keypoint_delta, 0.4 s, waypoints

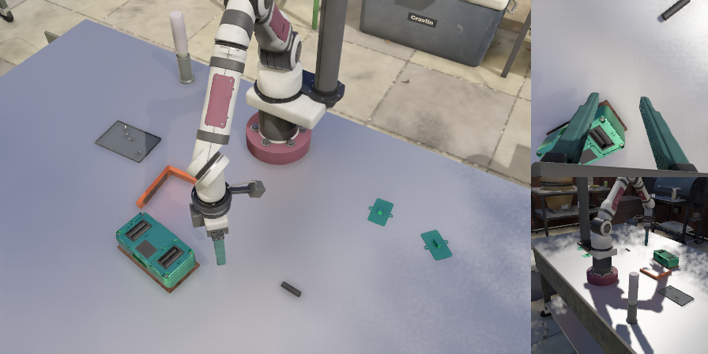R -102 833 514, -1 100 0, 22 1 -97, 54. Camera 936, -1 77 64, 100 1 0

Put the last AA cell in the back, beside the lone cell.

R582505473474501483534500512
